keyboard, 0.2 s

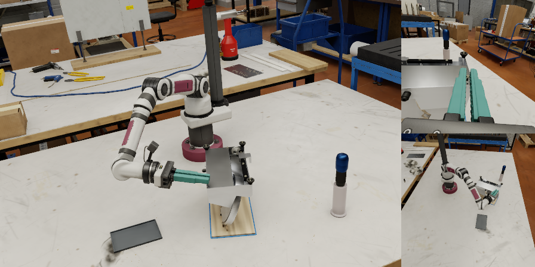R -49 616 944, 98 13 -17, -17 0 -99, 6. Camera 818, -4 45 89, 99 10 0

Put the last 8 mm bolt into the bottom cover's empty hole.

> d1 f2 w1 x6
